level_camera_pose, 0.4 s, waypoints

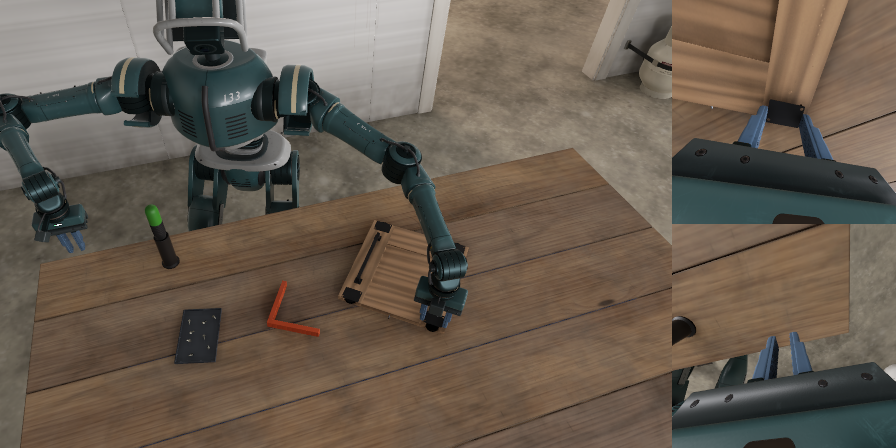R -667 985 836, 0 100 0, -96 1 -28, 18. L 244 1050 663, 0 100 0, 93 0 -38, 45. Base. Camera 1847, 0 73 68, 100 0 0
R333746459500600500404501472018 L561763416500600500593500462045 B500500500

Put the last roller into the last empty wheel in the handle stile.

L561763415500600500593500462034
